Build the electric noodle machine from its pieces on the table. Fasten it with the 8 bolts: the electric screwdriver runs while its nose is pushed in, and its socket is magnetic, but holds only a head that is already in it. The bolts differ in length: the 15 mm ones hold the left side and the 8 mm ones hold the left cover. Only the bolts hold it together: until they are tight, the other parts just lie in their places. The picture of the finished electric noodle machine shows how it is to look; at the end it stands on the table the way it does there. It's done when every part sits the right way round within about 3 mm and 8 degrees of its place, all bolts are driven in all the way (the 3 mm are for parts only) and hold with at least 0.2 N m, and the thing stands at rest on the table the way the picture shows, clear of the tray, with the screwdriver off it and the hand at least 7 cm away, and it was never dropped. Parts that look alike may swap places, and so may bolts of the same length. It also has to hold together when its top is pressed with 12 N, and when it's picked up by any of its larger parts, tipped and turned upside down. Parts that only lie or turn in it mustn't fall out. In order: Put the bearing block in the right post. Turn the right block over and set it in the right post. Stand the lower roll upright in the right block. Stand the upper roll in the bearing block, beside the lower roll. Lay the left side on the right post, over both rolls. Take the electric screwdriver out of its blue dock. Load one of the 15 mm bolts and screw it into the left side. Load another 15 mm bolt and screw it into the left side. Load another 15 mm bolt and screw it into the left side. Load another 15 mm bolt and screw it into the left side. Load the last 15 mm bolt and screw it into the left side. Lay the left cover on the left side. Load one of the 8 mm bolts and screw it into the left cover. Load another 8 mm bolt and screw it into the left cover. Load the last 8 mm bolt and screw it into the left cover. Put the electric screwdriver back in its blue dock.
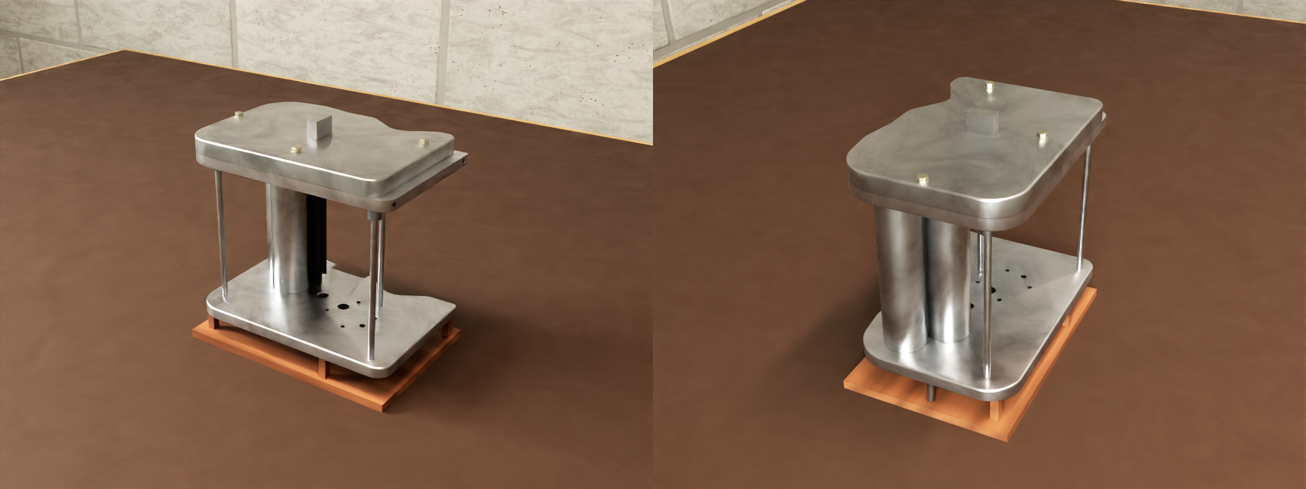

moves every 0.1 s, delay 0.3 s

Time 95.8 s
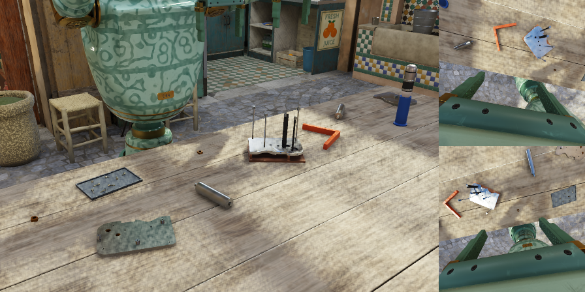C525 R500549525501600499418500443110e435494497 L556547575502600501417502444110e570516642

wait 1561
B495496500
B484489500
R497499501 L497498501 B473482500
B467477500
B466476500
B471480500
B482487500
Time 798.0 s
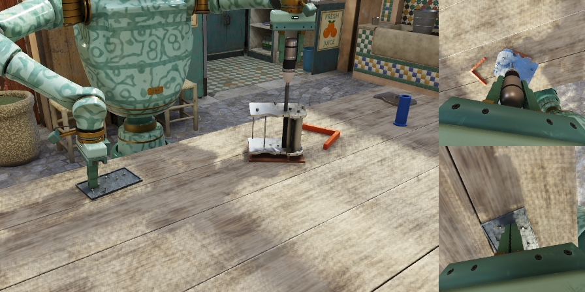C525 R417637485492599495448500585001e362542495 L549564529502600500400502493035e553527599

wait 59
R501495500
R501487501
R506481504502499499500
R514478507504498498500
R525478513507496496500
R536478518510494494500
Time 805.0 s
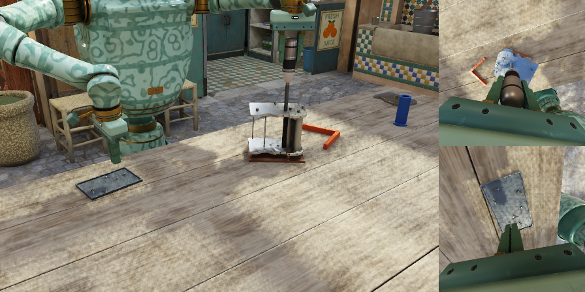C525 R440619496506599515437492577001e369537493 L549564529502600500400502493035e553527599

R549476528513493487500 L489483504496505502500
R547475528512493487500 L476480507492509504500
R547476527512493486500 L462483510488515506500
R548476526512493486500 L453488513484519507500
R547477525511494486500 L450493515482520507500
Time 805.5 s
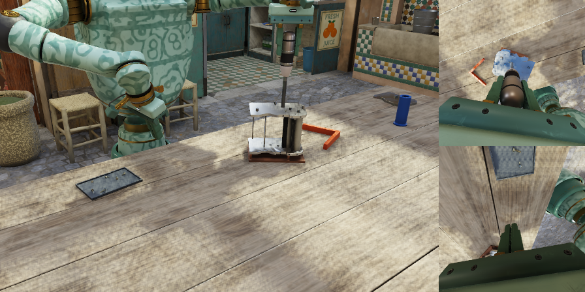C525 R464607509522590537426491566001e382539492 L544558530499600494400499501035e555525602

R540480522509495488500 L449496516481520507500e508530521
R529485516507497491500 L448498517481520505500
R519490510504498494500 L453499515483517504500
R511494506502499496500 L462499510486513503500
R507496504502499497500 L473500506490509502500
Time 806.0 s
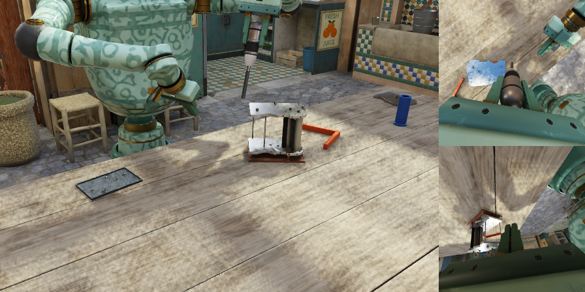C525 R487595521536575555418498556001e395544493 L516554539479591463408495540035e559537614

R505497502 L481502503493507501500
R503499501 L487504501495504501500
L491505499497502501500
L495504499499501500500
L498503499
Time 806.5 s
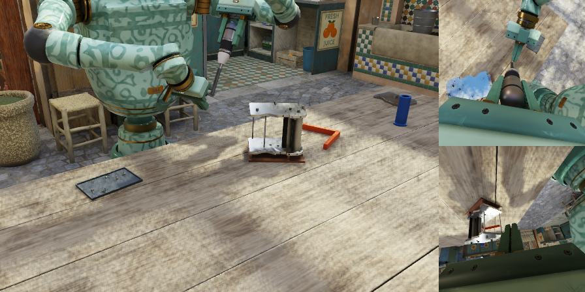C525 R490594522537573558417499555001e398545493 L505555541472584454414500552035e559545616

L499501499
R499499500 L499500500
hold
hold
R500499501
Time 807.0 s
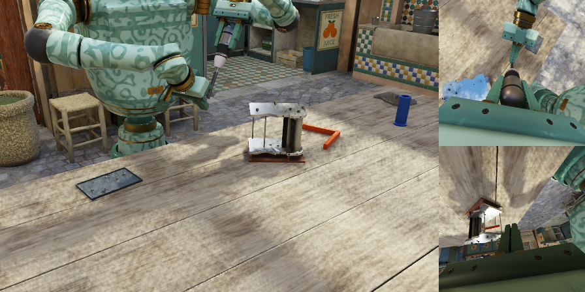C525 R490594522537573557417499555001e398545493 L504557540472584453415500552035e559547616

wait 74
R500498501
R500497502
R500497503
R500497503
R500497502
R501498502
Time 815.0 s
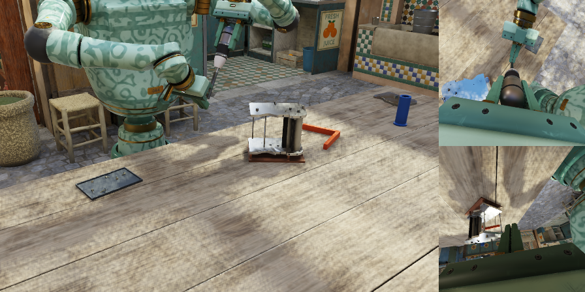C525 R490593523537573557417499555001e398545493 L504557540472584453415500552035e559547616

hold
R501499501
R500498501
L499498501499500501500
R498499501
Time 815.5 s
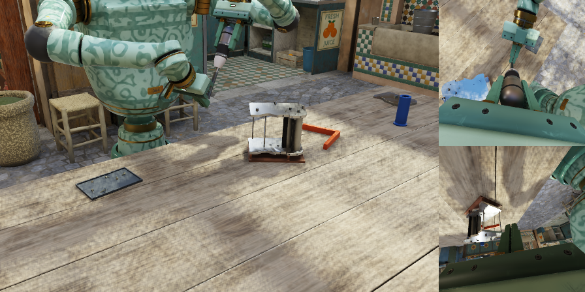C525 R491593523537573557417499555001e399544493 L504557540472584454415500552035e559547616

R498499500
R499499499
hold
R500500500
R501500500
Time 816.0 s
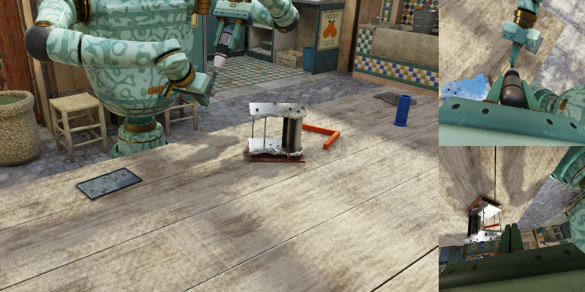C525 R490592523537573558417499555001e398544493 L504557540471583453415500552035e559547616

R501500501
R500500501
R499500501
hold
R499499500
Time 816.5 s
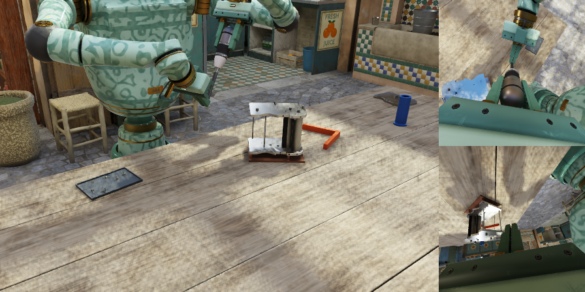C525 R491592523537573558417499555001e399544493 L504557540472584453415500552035e559547616

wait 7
R499500500
hold
R499501500
hold
L500498501
hold
hold
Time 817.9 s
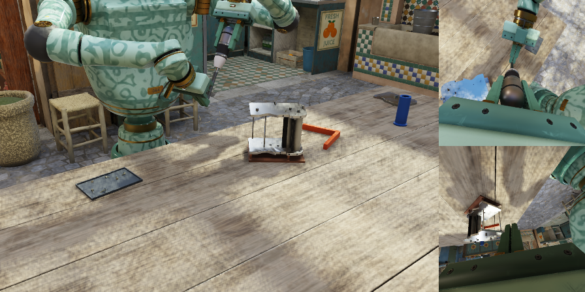C525 R490592523537573558417499555001e398544493 L504558540471583453415500552035e559547616

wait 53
R500499501
hold
hold
hold
hold
R500500501500500500514
R500500501500500500512
hold
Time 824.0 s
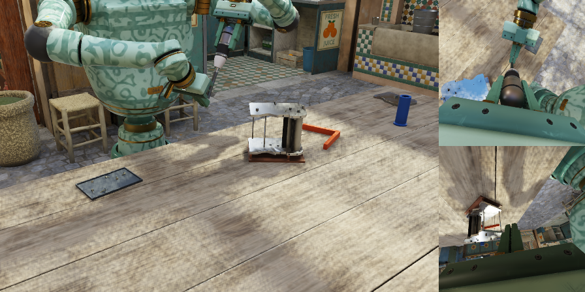C525 R490592523537573557417499555001e399544493 L504557540471583453415500552035e559547616

R497498498499499499500 L502495502500500500500
R493497494498497497500 L504491505502499500500
R489500492494490493500 L512490507508493499500
R486505493488483489494 L521493506515487498500
R484508493485478487500 L527496506520481497500
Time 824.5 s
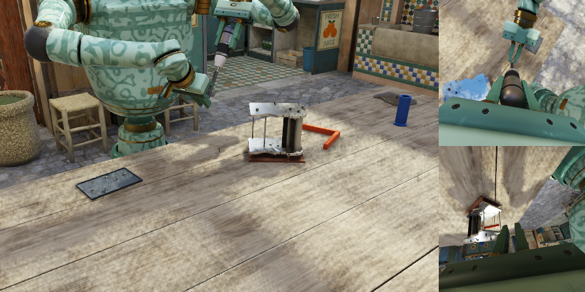C525 R489592522538573557416501554013e397544493 L505556541471584454415499552035e559545616

R482510493484474486500 L530498506523477495500
R481510493484473485500 L530498506523476494500
R482510493484473485500 L528497505521477493500
R482511493485473486500 L524498505516480493500e494475489
R483510493485472487500e491504501 L519499504511485493500
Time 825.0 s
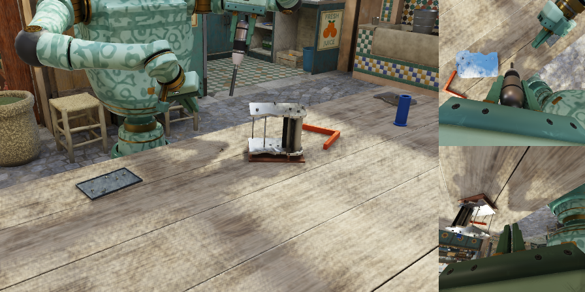C525 R480597517533579552406532512005e391548493 L519555544489597481402493518035e559527613

R483510493485471488500 L512503503507491495500
R483509494485471488500 L505504502504495497500
R482512493486471488500 L501507502
R483511491487470489500 L501504501
R483510492487470490500 L500502501
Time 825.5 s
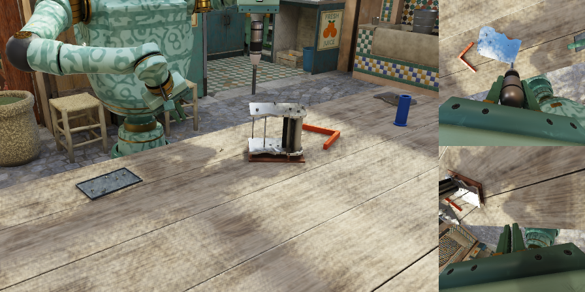C525 R471603513528585545425549455005e386551494 L527556546501600499400501494035e557519610

R482509494487470490500
R481509494488469490500
R482510494488468491500
R483510493489468492500
R483509494489468492500
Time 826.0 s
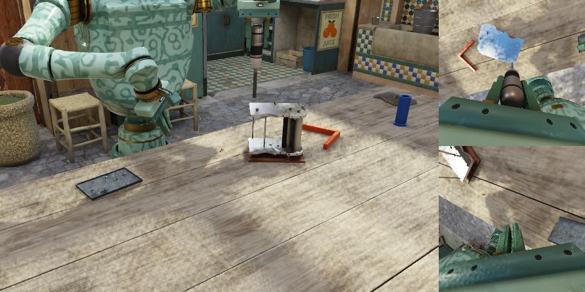C525 R462609508522590538473543414005e380555495 L527558546502600499400502493035e557520610

R482509494490468492500
R482510494490468493500
R483510493490468494500
R483510493491467494500
R482510493491467495500
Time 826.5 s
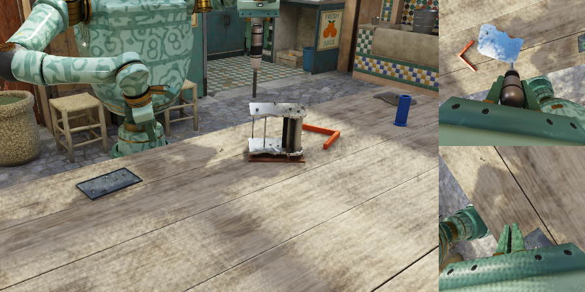C525 R454614503515594531533524409005e374558497 L527558546502600499400502493035e557520610

R482510493492467496500
R482510493492467496500
R482510493493466496500
R482511493493466497500
R482511493493466498500
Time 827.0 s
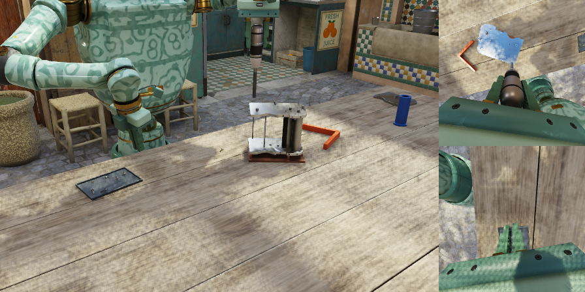C525 R446619500508597522582507443005e369560499 L527558546502600499400502493035e557520610

R482512494494467499500
R484511494495468499500
R485512494496470499500
R486513494496473500500
R489514496497480500500
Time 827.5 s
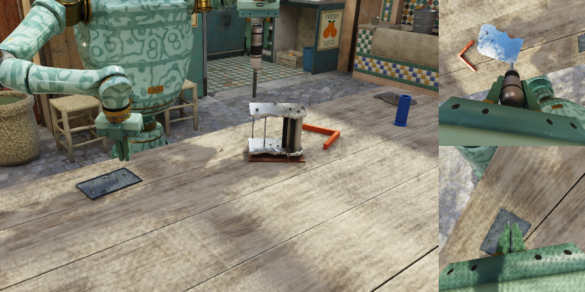C525 R436626497499599513600500507005e364563501 L527558546502600499400502493035e557520610

R493514499498487500500
R496511500499494500500
R499508500500498500500
R500505500
R500503500
